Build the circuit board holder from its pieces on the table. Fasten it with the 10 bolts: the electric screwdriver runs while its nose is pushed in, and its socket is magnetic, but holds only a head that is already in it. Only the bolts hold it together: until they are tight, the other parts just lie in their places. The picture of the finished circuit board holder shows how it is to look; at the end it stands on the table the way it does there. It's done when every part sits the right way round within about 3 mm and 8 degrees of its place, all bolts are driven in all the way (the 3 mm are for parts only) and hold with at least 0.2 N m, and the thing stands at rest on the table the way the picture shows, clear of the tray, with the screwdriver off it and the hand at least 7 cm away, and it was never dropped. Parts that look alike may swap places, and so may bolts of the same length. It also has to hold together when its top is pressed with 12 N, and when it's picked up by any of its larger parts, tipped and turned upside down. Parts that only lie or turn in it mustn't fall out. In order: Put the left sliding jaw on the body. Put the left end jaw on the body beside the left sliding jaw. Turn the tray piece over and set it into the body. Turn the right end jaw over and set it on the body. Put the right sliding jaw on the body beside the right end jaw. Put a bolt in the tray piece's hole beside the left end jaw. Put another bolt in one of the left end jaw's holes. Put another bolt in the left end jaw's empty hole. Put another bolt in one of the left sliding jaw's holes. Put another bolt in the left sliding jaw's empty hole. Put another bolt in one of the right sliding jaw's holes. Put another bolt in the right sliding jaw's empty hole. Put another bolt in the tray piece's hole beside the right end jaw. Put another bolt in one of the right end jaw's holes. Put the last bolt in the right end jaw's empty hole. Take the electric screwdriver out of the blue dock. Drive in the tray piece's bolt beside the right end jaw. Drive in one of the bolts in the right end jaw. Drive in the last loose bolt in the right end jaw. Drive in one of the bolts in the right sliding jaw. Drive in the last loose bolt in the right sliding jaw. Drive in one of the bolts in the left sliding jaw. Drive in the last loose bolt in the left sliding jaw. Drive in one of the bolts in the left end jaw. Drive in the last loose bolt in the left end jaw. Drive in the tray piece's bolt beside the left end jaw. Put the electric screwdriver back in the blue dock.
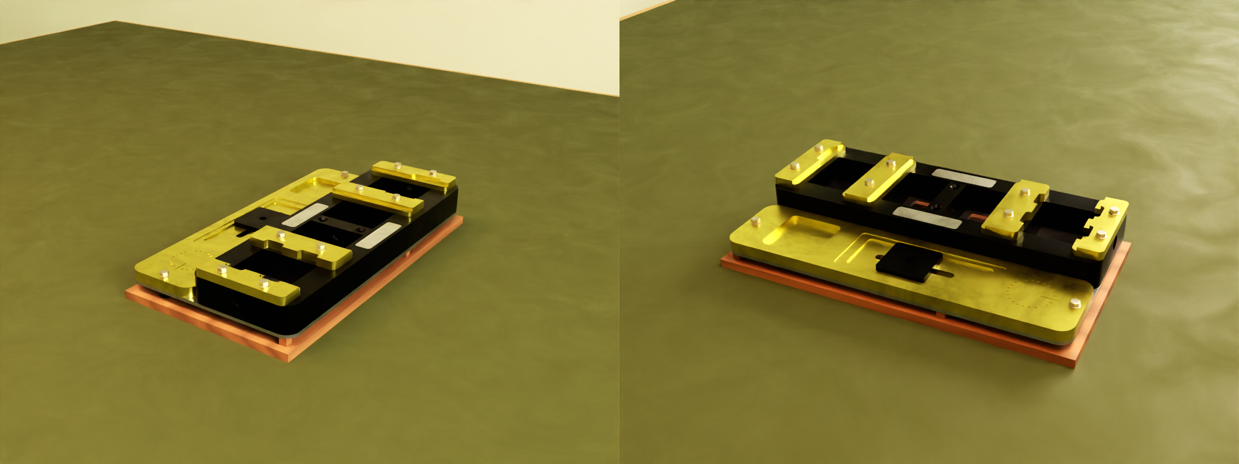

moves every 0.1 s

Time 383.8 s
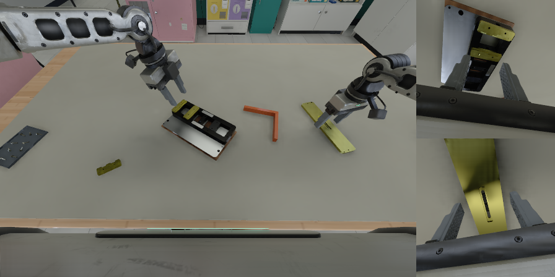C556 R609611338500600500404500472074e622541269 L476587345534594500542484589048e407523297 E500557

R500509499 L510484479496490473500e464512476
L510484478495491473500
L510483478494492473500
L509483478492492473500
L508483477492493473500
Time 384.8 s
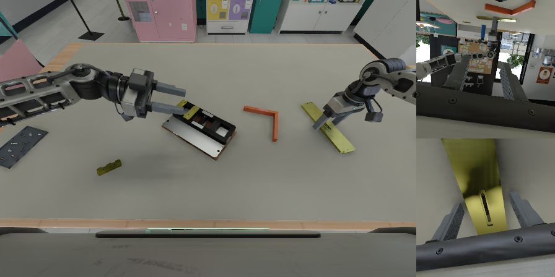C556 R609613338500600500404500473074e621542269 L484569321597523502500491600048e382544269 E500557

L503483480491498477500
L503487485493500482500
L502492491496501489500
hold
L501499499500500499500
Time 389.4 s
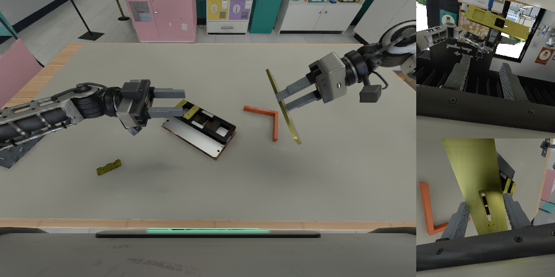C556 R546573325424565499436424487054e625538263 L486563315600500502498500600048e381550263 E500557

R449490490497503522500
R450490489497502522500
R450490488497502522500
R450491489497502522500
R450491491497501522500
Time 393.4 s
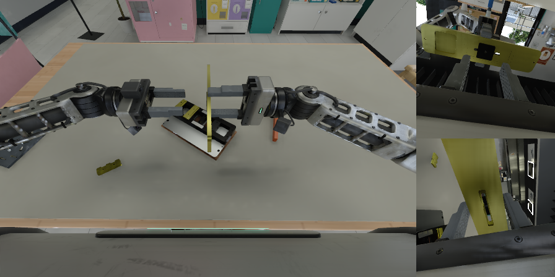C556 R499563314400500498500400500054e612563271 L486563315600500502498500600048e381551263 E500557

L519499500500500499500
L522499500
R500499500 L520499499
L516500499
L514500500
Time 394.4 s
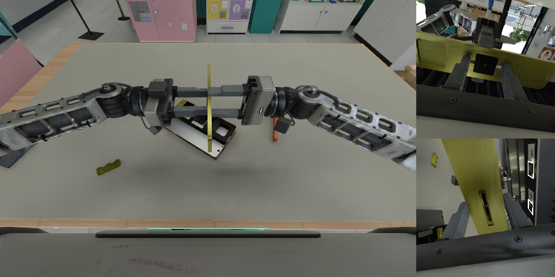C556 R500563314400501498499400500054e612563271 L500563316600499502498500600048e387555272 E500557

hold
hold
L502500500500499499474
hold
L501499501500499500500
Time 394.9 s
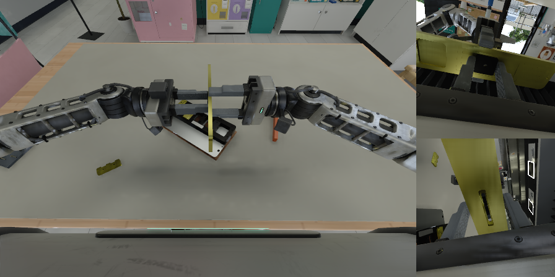C556 R500563314400501498499400500054e612563271 L500563316600499502498500600033e387555271 E500557

R498499499500500501500
hold
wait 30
R498500499500500501520
R498500499500500500500
hold
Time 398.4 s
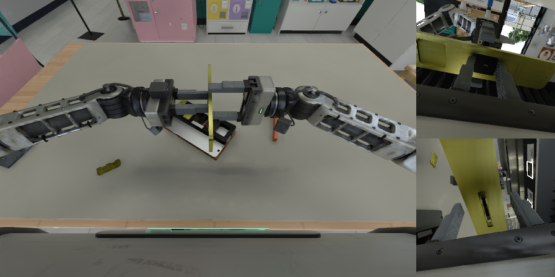C556 R499563314400500498500400500074e612563271 L500563316600499502498500600033e387555272 E500557

hold
hold
R507500500 L494500501
R518501500500500500466 L485501502501500500500
R530503499497500499500 L485502503506500504500
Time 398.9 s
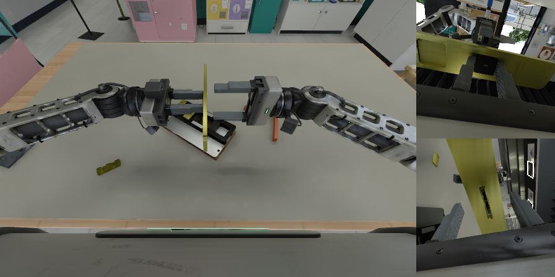C556 R504563314400501499499400501074e614562269 L496564316600500502498498600033e386554270 E500557

R541504498492500496500 L492503502514501511500
R547506495486501493500 L497503501520502514500
R548508491480501489500 L498504502521503515500
R547510490476502487500 L498504502520504515500
R547510491475504487500 L498504502520505515500
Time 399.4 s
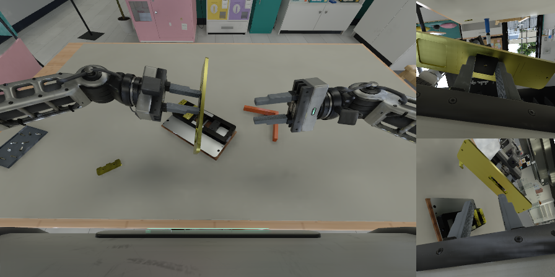C556 R530567311402518499483407533040e625547256 L494566317596526502508464593033e384545272 E500557

R548510491475505487500 L498504501520506515500
R548510490475506487500 L498503502520507516500e502476510
R548511489476508487500 L497503503519509516500
R549511490476509486500 L497503502519510515500
R549511490477509486500 L497504502518511515500
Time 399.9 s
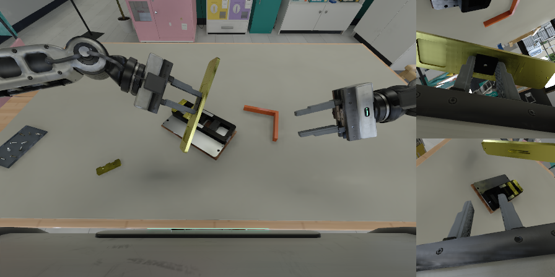C556 R556573306409542499471438573040e631531243 L493568318585553502536440571033e386533278 E500557

R548511491478510487500 L497504502517512515500
R549512490478512487500 L497504502516512515500
R549513489478513487500 L496503502516513515500
R549513489479514486500 L496503502515515515500
R549512491480515486500 L497503503514516515500
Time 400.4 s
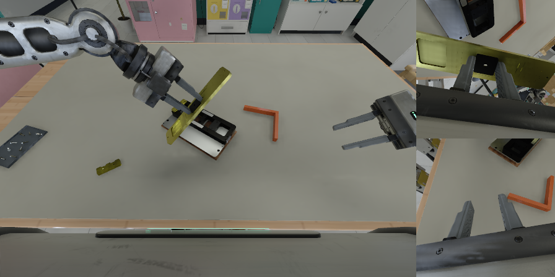C556 R582579301422563499481479596040e631521234 L491570319566575501569439539033e391526284 E500557

R549510491481516487500 L497503503513516515500
R550509490482517487500 L496503502512517515500
R550509490483518486500 L496503501511518515500
R550509490484519486500 L496503502511518515500
R550509491485520487500e499494496 L496503502509519514500e517485512
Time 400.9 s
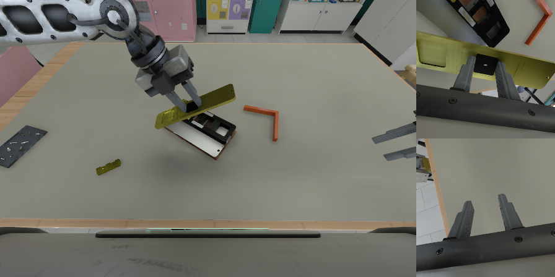C556 R610584296440580499514511598040e630515230 L489572320542591501591458501033e399520291 E500557

R550509491486520487500 L496504502508519515500
R550509492487521487500 L496504501507520515500
R551509491487522486500 L496504501506520515500
R551508490489522486500 L496503501504520515500
R551508489490522487500 L496504502504521515500
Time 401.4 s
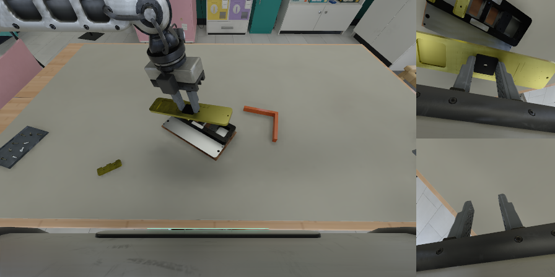C556 R637590291461592499555524580040e629513230 L487576321515599500592486462033e410514297 E500557

R552509490491523487500 L496507502503519514500
R552509490492524486500 L496511502501516511500
R552509490494524486500 L497520502500510507500
R551508491495524486500 L499529503500504503500
R550508492496524487500 L500535502500501501500
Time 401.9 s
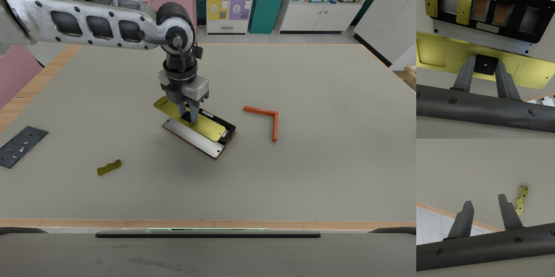C556 R665594286485599500589514544040e630515233 L485586322500600500583500444033e418516302 E500557

R548508493497523487500 L500536500
R540506494498519489500 L500532499
R528504495499514492500 L500525499
R515502497500508495500 L500515499
R506501498 L500505500
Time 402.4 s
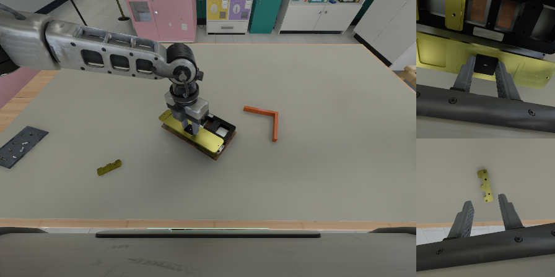C556 R681596284499600499598501518040e631521237 L485600322500600500583500444033e419524303 E500557

L500500500
hold
hold
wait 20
L500504500
L500513501
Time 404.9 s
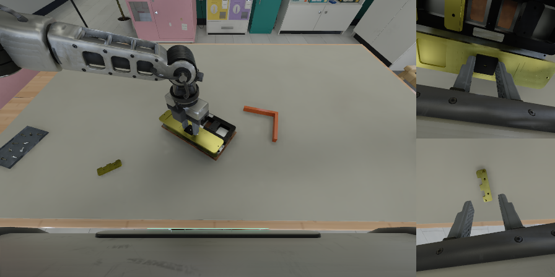C556 R681596284500600500598500518040e631521237 L485601322500600500583500444033e419525303 E500557

L501517502
L501515502e505505502
Re500503499 L501509501
L500504501
hold
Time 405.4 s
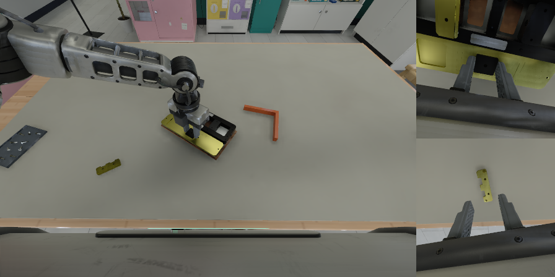C556 R681595284500600499598501518040e631520236 L486606323500600500583500444033e421527304 E500557

hold
hold
hold
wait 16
L501501500
L502503501
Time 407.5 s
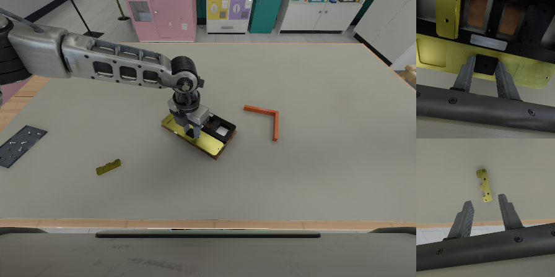C556 R681595284500600500598500518040e631520237 L486607323500600500583500444033e421527304 E500557

L501504501
L500504501
hold
hold
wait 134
L500502500500500500514
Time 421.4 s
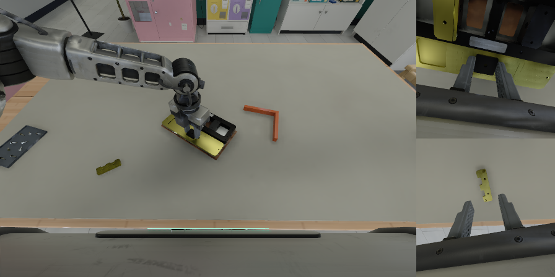C556 R681595284500600500598500518040e631520237 L486608323500600500583500444033e421528304 E500557

L500502500500500500509
hold
hold
hold
hold
L499502501500500500505
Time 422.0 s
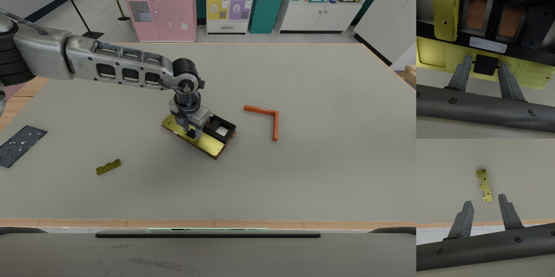C556 R681595284500600500598500518040e631520237 L486608323500600500583500444042e421528304 E500557

hold
R500503501 L500499500
R500512501 L501489499e499490500
R500521501 L501477499500499499540
R499527500 L500469497500496497540
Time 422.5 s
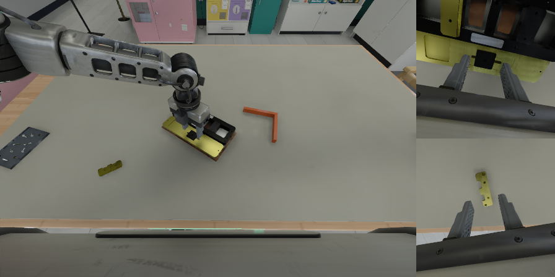C556 R681604284500600500598500518040e631524238 L486603323501600500584500445065e421527304 E500557

R499527501 L498471495499491494536
R500521501 L500478496498482487500
R500516500 L502487497496474481500
R499513500 L503491497494471479500
R500511501 L503491497492472479500
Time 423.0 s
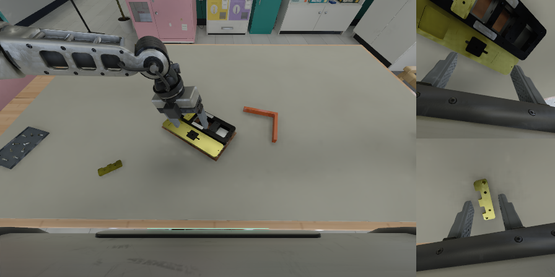C556 R681613284500600500598500518040e631530240 L487594321530595500594471483086e406526297 E500557

R500507500 L503490497490473479500
L502489497488473479500
R500500500 L501489496485474479500
L501489496483476478500
L501489496481477478500
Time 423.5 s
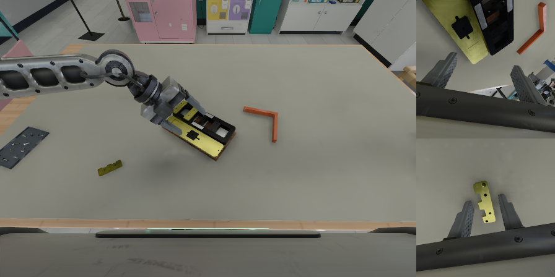C556 R681615285500600499598500518040e631532241 L488588319565576501570440537086e392534285 E500557

L501489496480478479500
L501488495478480479500
L500487495477482479500
L499487496475485478500
L499487496474487478500
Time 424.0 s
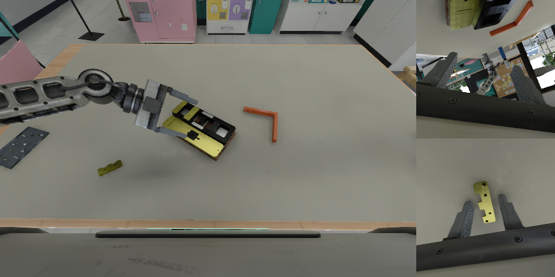C556 R681615285500600500598500518040e631532241 L488581317589545501526447581086e384542273 E500557

L498487496473488479500
L498486496472490479500
L498486495472493479500
L498487496473495479500
L499489496477497483500
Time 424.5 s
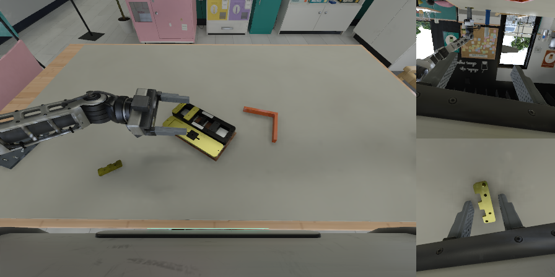C556 R681615285500600500598500518040e631532241 L487574315600508502499489599086e382551265 E500557

L499492497484499488500
L499496499492500493500
hold
hold
hold
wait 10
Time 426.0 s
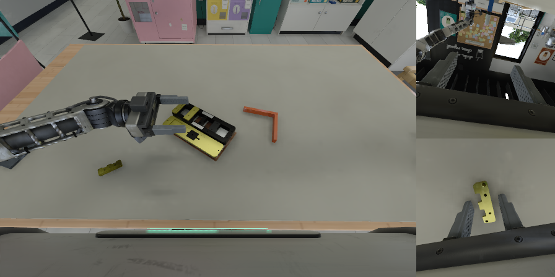C556 R681615285500600500598500518040e631532241 L486572314600500502498500600086e382554263 E500557

R500500500500500500469
hold
hold
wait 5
R500498500
R499487500
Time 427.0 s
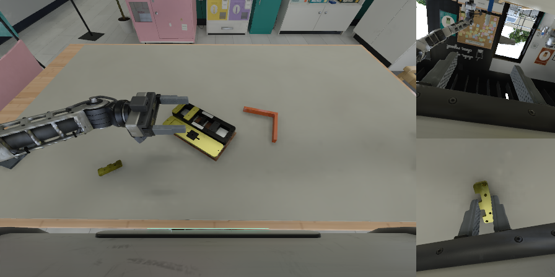C556 R681615285500600500598500518019e631532241 L486572314600500502498500600086e382554263 E500557

R498475500
R492466501500498501500
R484464504501495503500
R468472506501486508500
R452483508502477513500
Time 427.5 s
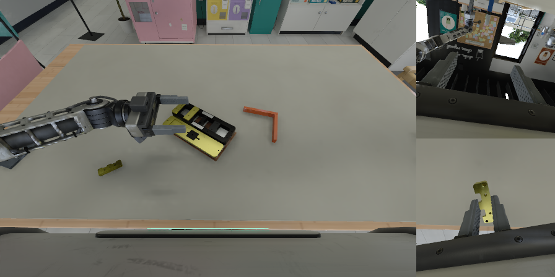C556 R673599286495600500596505528019e630519236 L486572314600500502498500600086e382554264 E500557

R445491509503474514500
R445493508504474514500
R445494509505475514500
R445493510507475514500
R445492510508475514500
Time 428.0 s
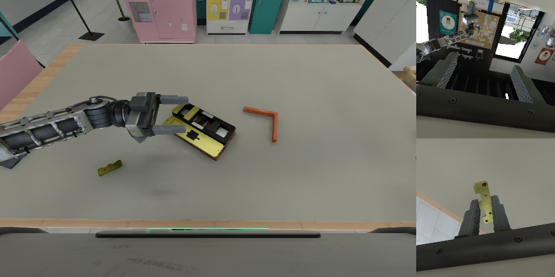C556 R643595290470595499568522570019e629512232 L486572314600500502498500600086e382554263 E500557

R446492510509476514500
R446493511510477514500
R445494511512478514500
R445493510513478514500
R446493509514479514500
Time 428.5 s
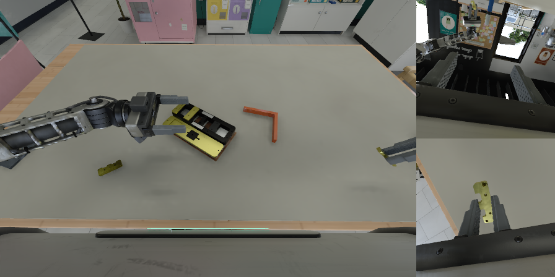C556 R614591295447585499527517595019e630514231 L486572314600500502498500600086e382554264 E500557

R447493510515479514500
R447492510515480514500
R446491510516481514500
R446491510518482514500
R445492510519483514500
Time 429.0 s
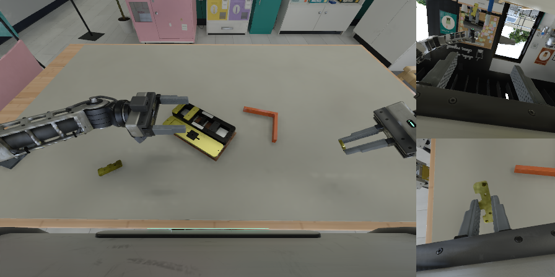C556 R585586300427569498488490599019e631520235 L486572314600500502498500600086e382554263 E500557

R446492509519484513500
R446492509520485513500
R447492509521486514500
R447492509522488514500
R447492509522489514500
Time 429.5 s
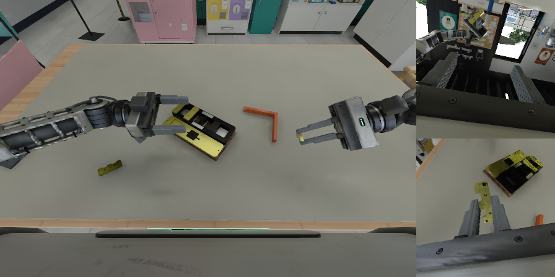C556 R555582304413548498471450581019e631532242 L486572314600500502498500600086e382554263 E500557

R448492508523489513500
R450492509523490513500e492528523
R449492510524492513500
R448492510524493514500
R447491510524494514500
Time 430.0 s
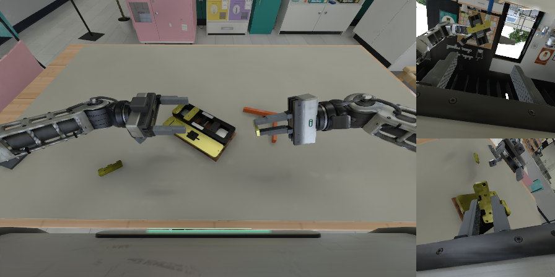C556 R527578309403525498477414546019e625550255 L486573314600500502498500600086e382554263 E500557

R448490511525496513500
R450490511525498513500
R453492510523499512500
R464494507518499509500
R476496504512500506500
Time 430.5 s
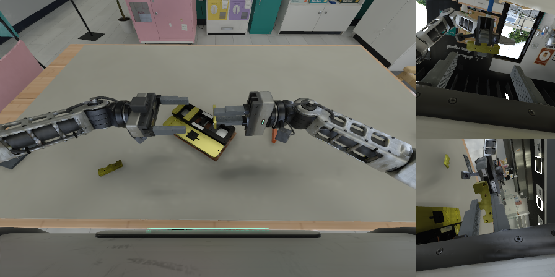C556 R502573313400503498497400505019e610569266 L486573314600500502498500600086e383554263 E500557

R488498502506500503500
hold
hold
hold
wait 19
L502500499
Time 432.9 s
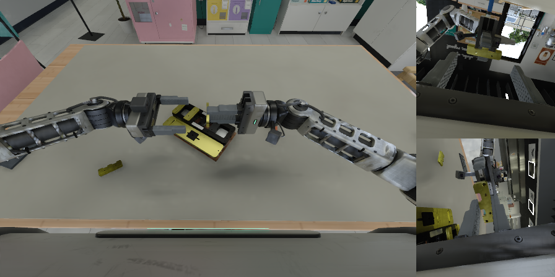C556 R499573314400500498500400500019e608572267 L486573314600500502498500600086e382554263 E500557

L509500499
L517500499
L520499499499499500500
L518499499
L516499500
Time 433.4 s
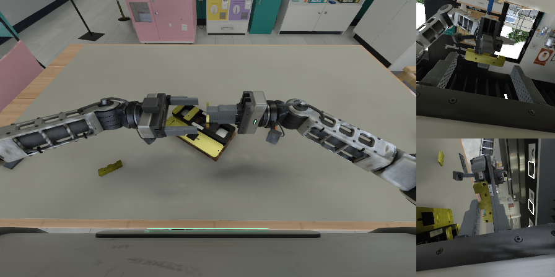C556 R499573314400500498500400500019e608572267 L494573314600500502498501600086e385557267 E500557

L514500500
L512501500
L510501500
L506500500
hold
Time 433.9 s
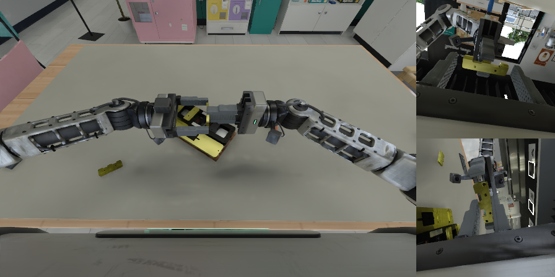C556 R499573314400500498500400500019e608572267 L500573314600500503497501600086e388559270 E500557

hold
L500500500500500500472
hold
L500500500
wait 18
R500500500500500500521
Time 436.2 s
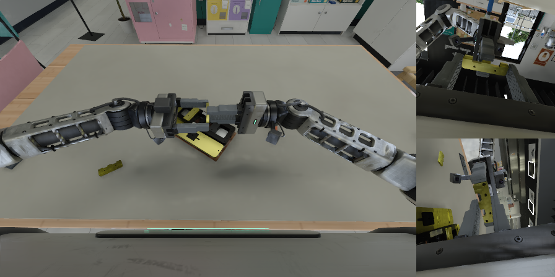C556 R499573314400500498500400500019e608572267 L500573314600500503497501600069e388559270 E500557

hold
hold
hold
hold
R508500500 L495501501501500502500
R520501499 L489504502502500505500
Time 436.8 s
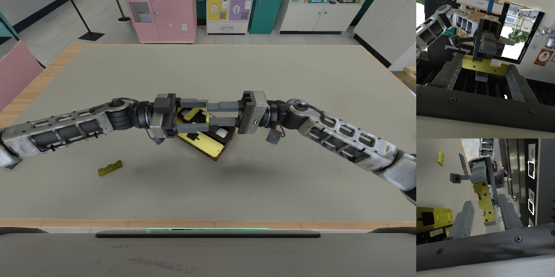C556 R500573314400500498500400500040e608571266 L499573314600501503497500600069e388558270 E500557

R531503493 L495508503505500513500
R536506484 L508513504508502521500
R534509474 L517514506509503526500
R529510467 L520514507509503527500e519452540
R525511463 L519514507510504527500
